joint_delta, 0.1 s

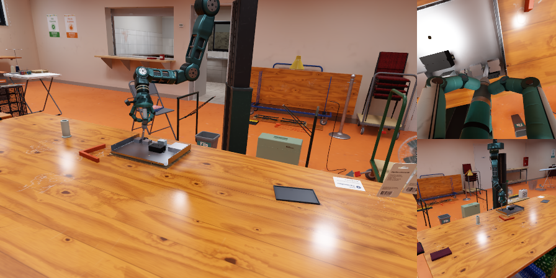R joints -23 10 85 37 -88 97, 398 202 114, 5 -3 -100, 28 -96 4, 23, tips 0 -21 135, 10 6 129, -22 13 136. Torso joints 815. Base. Camera 231 1474 494, -12 -93 -34, -99 11 5

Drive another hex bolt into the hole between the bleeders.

R500498507501495509485t500513491i499492500m520492485 B500500500
